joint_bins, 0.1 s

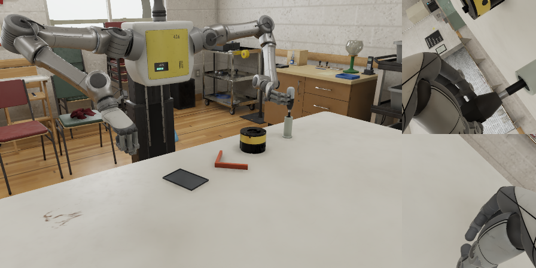R joints 64 94 -94 125 37 -33 69, 562 -401 173, 0 0 -100, 98 17 0, 0, tips 18 39 122, 19 62 124, 7 47 80, -11 43 72. L joints 1 100 -60 117 -91 -51 80, 457 456 187, 93 35 -13, -34 94 4, 27, tips 15 -27 134, 25 -71 135, 6 -70 135, -12 -69 132. Torso joints 733. Base. Camera 1480 -739 583, -78 52 -35, 56 83 -2

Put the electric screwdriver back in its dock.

128 128 128 128 128 128 128 0 128 128 128 128 128 128 128 128 128 128 128 128 128 122 127 123 125 128 128 30 128 128 128 128 128 128 128 128 128 128 128 128 128 128 128 128
